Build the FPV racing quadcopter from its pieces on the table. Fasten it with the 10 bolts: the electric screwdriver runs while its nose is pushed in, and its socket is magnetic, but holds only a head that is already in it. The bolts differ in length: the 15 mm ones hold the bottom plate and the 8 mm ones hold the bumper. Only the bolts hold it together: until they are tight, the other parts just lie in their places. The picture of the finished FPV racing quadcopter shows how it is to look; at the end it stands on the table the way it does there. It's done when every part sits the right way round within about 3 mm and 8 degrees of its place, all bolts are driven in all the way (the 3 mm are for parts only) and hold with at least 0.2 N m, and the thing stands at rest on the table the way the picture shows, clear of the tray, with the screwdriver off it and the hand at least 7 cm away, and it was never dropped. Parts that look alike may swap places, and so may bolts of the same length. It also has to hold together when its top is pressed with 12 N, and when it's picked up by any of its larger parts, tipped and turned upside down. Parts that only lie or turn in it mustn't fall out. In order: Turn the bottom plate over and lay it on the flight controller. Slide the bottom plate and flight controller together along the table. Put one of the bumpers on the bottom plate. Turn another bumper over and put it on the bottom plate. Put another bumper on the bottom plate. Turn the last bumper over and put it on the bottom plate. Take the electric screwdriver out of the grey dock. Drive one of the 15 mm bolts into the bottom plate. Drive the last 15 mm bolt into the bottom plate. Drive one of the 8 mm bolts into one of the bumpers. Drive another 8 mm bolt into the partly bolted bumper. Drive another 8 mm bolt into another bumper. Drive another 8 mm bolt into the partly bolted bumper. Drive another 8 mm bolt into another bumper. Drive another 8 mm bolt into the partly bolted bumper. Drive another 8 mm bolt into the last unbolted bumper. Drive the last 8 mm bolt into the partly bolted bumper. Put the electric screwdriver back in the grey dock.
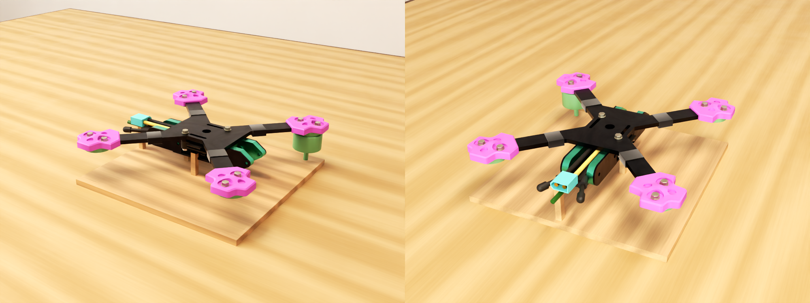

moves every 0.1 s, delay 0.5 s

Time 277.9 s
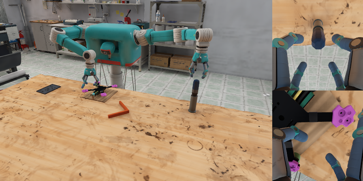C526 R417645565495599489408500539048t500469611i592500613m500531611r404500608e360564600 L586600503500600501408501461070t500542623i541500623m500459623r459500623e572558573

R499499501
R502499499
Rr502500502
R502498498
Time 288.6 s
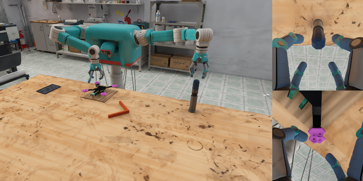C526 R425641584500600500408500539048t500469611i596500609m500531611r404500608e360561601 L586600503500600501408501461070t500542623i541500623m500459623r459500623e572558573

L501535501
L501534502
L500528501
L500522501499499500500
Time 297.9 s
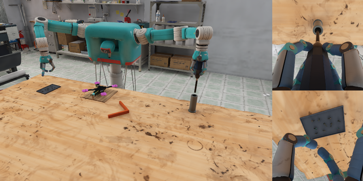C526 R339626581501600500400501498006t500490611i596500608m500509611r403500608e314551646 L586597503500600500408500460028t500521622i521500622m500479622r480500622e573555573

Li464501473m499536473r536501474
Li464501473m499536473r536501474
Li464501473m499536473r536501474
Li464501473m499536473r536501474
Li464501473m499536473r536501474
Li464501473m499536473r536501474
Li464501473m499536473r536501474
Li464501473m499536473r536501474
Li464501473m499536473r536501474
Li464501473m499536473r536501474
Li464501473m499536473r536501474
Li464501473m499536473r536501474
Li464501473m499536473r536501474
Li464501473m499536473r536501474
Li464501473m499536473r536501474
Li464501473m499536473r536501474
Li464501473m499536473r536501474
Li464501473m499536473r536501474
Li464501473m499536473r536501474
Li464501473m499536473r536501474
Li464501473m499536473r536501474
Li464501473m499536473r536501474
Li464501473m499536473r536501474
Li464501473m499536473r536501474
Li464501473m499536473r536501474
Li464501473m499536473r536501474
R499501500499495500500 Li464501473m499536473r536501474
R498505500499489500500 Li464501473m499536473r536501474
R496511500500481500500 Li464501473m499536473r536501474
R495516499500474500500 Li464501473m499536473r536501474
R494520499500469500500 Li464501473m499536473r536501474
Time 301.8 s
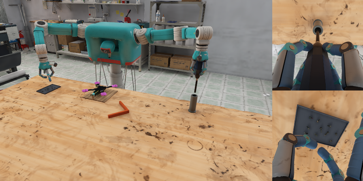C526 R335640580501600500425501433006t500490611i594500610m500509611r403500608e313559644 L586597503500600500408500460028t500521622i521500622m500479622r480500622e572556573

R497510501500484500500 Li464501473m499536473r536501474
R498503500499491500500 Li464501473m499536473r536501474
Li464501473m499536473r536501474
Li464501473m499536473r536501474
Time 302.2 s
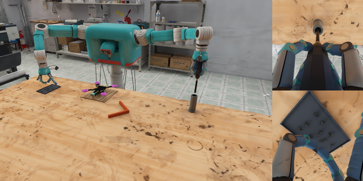C526 R332649579501600500467500406006t500490611i594500610m500510611r403500608e314564642 L586597503500600500408500460028t500521622i521500622m500479622r480500622e572556573

Li464501472m499536473r536501473
Li464501472m499536473r536501473
Li464501473m499536473r536501474
Li464501473m499536473r536501474
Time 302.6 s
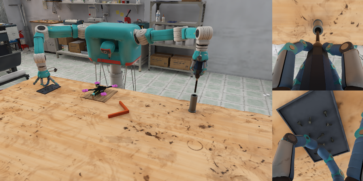C526 R331653579501600500488500401006t500490611i594500610m500510611r403500608e314566641 L586597503500600500408500460028t500521622i521500622m500479622r480500622e572556573

Li464501473m499536473r536501474
Li464501472m499536473r536501473
Li464501472m499536473r536501473
Li464501473m499536473r536501474
Li464501473m499536473r536501474
Li464501473m499536473r536502474
Li464501472m499536473r536502473
Li464501472m499536473r536502473
Li464501472m499536473r536502474
Li464502472m499536473r536502474
Li464502472m499536473r536502474
Li464502472m499536473r536502473
Li464502472m499536473r536502473
Li464502472m499536473r536502474
Li464502472m499536473r536502474
Li464502472m498536473r536502474
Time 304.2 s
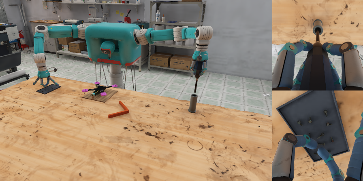C526 R331653579501600499488500401006t500490611i594500610m500510611r403500608e314566641 L586597503500600500408500460028t500521622i521500622m500479622r480500622e572556573

Li464502472m498536473r536502474
Li464502472m498536473r536502474
Li464502472m498536473r536502474
Li464502472m498536473r536502474
Li464502472m498536473r536502474
Li464502472m498536473r536502474
Li464502472m498536473r536502474
Li464502472m498536473r536502474
R500499501 Li464502472m498536473r536502474
R501502501500499500500 Li464502472m498536473r536502474
R502506501500497501500 Li464502472m498536473r536502474
R503510500500496501500 Li464502472m498536473r536502474
R504512500500496500500 Li464502472m498536473r536502474
R503511500500497500500 Li464502472m498536473r536502474
R502508500500498500500 Li464502472m498536473r536502474
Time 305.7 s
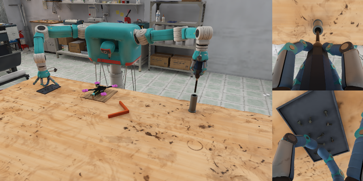C526 R331653579501600499488500401006t500490611i594500610m500510611r403500608e314566641 L586597503500600500408500460028t500521622i521500622m500479622r480500622e572556573

R501504500 Li464502472m498536473r536502474
R501501501 Li464502472m498536473r536502474
R500500501 Li464502472m498536473r536502474
Li464502472m498536473r536502474
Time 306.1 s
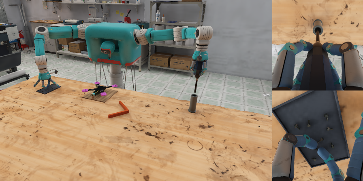C526 R332659579501600500493500400006t500490611i594500610m500510611r403500608e315569639 L586597503500600500408500460028t500521622i521500622m500479622r480500622e572556573

Rm500501501 Li464502472m498536473r536502474
Rt500499501 Li464502472m498536473r536502474
Li464502472m498536473r536502474
Li464502472m498536473r536502474
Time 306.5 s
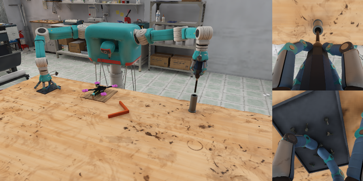C526 R332660578500600500494500400006t500490611i594500610m500510611r403500608e315570639 L586597503500600500408500460028t500521622i521500622m500479622r480500622e572556573

Li464502472m498536473r536502474
Rt500503501i502500498m500497501 Li464502472m498536473r536502474
Rt500504501m500496501 Li464502472m498536473r536502474
Rt500504500m500495500 Li464502472m498536473r536502474
Rt500504500m500495500 Li464502472m498536473r536502474
Rt500501499i501500499m500497498r501500501 Li464502472m498536473r536502474
Ri499500500r503500503 Li464502472m498536473r536502474
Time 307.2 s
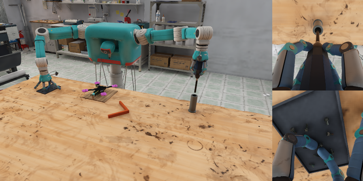C526 R332661578501600500494500400006t500490611i594500610m500509611r403500608e315570639 L586597503500600500408500460028t500521622i521500622m500479622r480500622e572556573

Rt500501498i498500501r504500504 Li464502472m498536473r536502474
Ri499500501m500498498 Li464502472m498536473r536502473
Rr503500503 Li464502472m498536473r536502473
Ri501500499 Li464502472m498536473r536502474
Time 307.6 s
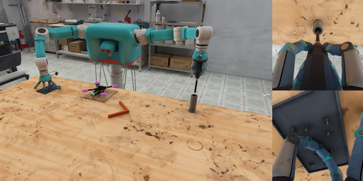C526 R332660578500600500494500400000t500494611i594500611m500506611r403500608e315570639 L586597503500600500408500460028t500521622i521500622m500479622r480500622e572556573

Li464502472m498536473r536502474
R500497501t500502499m500496498 Li464502472m498536473r536502473
R501494501i499500501 Li464502472m498536473r536502473
R501490501t500503498i498500501m500496497 Li464502472m498536473r536502473
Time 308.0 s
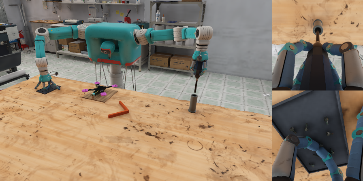C526 R332661578501600500494500400000t500494610i590500614m500506610r407500612e315570639 L586597503500600500408500460028t500521622i521500622m500479622r480500622e572556573

R500487500t500504498m500495496r501500501 Li464502472m498536473r536502473
R500487500t500504497i499500501m500494495 Li464502472m498536473r536502473
R500489501t500505497i497500502m500493495 Li464502472m498536473r536502473
Ri496500503m500492494r501500501 Li464502472m498536473r536502473
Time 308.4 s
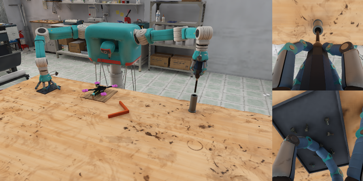C526 R332660578501600500494500400000t500494610i591500613m500506610r409500613e315570639 L586597503500600500408500460028t500521622i521500622m500479622r480500622e572556573

Rt500505496i498500501m500491493r502500501 Li464502472m498536473r536502473
Rt500506495i498500501m500490492 Li464502472m498536474r536502474
R500498500i498500501m500489491r502500501 Li464502472m498536474r536502474
Rt500507495i496500503m500488491r505500503 Li464502472m498536473r536502473
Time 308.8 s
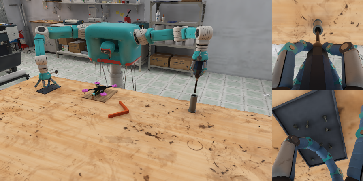C526 R333656578501600500494500400000t500495610i589500615m500506610r409500613e314568640 L586597503500600500408500460028t500521622i521500622m500479622r480500622e572556573

Rt500507494i495500503m500488490r506500504 Li464502472m498536473r536502473
R500498501t500508494m500487489 Li464502472m498536473r536502473
Rt500508493i498500501m500486488r506500503 Li464502472m498536474r536502474
Ri498500501 Li464502472m498536474r536502474
Ri497500501r504500502 Li464502472m498536474r536502474
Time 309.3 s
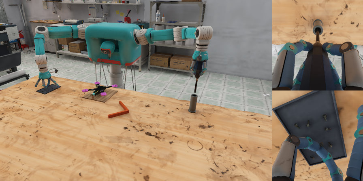C526 R332655578501600500494500400000t500495610i585500617m500506611r412500615e314567640 L586597503500600500408500460028t500521622i521500622m500479622r480500622e572556573

Rr504500502 Li464502472m498536473r536502473
Ri497500501r504500502 Li464502472m498536473r536502473
Ri497500501 Li464502472m498536473r536502473
Ri498500501 Li464502472m498536473r536502473
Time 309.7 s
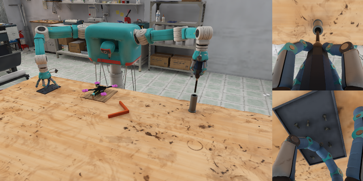C526 R332655578501600500494500400000t500495610i580500620m500506611r419500619e314567640 L586597503500600500408500460028t500521622i521500622m500479622r480500622e572556573

Li464502472m498536473r536502473
Li464502472m498536473r536502473
Li464502472m498536473r536502473
Li464502472m498536473r536502473
R501496501 L498496502500501501500i464502472m498536473r536502473
R503489501499501499500 L492496503501503501500i464502472m498536473r536502473
R507480501498502498500 L482496505502505501500i464502472m498536473r536502473
R515471501496505494500 L470497507502507503500i464502472m498536473r536502473
R525467501495508490500 L461498510503509504500i464502472m498536473r536502473
R535472503493510486500 L456498511504511505500i464502472m498536473r536502473
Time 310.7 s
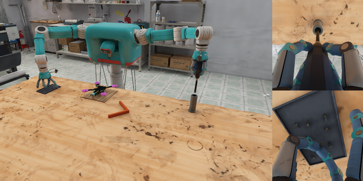C526 R332655578501600500494500400000t500495610i575500622m500506611r424500622e314567640 L586597503500600500408500460028t500521622i521500622m500479622r480500622e572556573

R541480503492512483500 L453498511504512505500i464502472m498536473r536502473
R542488503493513481500 L452499511504512505500i464502472m498536473r536502473
R542494503493513481500 L452498511504512506500i464502472m498536473r536502473
R542499502494512480500 L453498512503512506500i464502472m498536473r536502473
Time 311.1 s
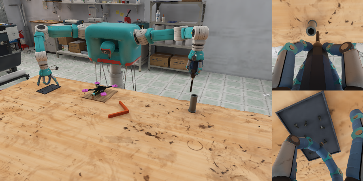C526 R336648578505600497491497400000t500495610i575500622m500506611r424500622e313564643 L578597505498600502406499467028t500521622i521500622m500479622r480500622e573555574

R542502502495512480500e498512504 L453498512503512506500i464502472m498536474r536502474
R541501502495511480500 L453499512503512506500i464502472m498536474r536502474
R537499502496509482500 L452500512503512507500i464502472m498536473r536502473
R527498502498507486500 L452499512503511507500i464502472m498536473r536502473
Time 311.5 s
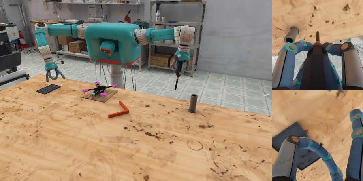C526 R353640579526595484472491404000t500495610i575500622m500506611r424500622e311563649 L558598509492599509402494483028t500521622i521500622m500479622r480500622e574555575

R517498502499504491500 L452498512503511507500i464502472m498536474r536502474
R508498501499502496500 L452500513502512507500i464502472m498536474r536502474
L452501513502512507500i464502472m498536474r536502474
L453501512502511508500i464502472m498536474r536502474
